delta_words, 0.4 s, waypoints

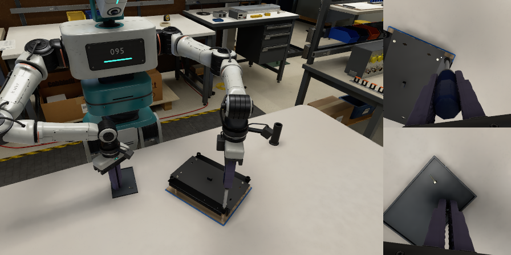R -271 767 711, -1 100 0, -60 -1 -80, 6. L 125 587 576, 0 100 0, -8 0 -100, 29. Base. Camera 782, 1 57 82, 100 -2 0

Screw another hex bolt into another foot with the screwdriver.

R down 1 tipaway 0 close 6 L left 1 down 4 tipaway 0 close 29 B500500500
